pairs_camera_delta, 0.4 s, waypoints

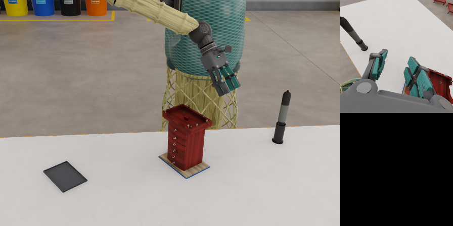R 218 -95 1364, 46 89 1, -70 37 -61, 54. Base. Camera 854, 3 -87 -49

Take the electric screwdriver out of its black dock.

position x=+91 y=-10 z=+26 rotation rx=+12.9 ry=+10.6 rz=+18.4 | base forward=+0 left=+0 turn_left=+0.0
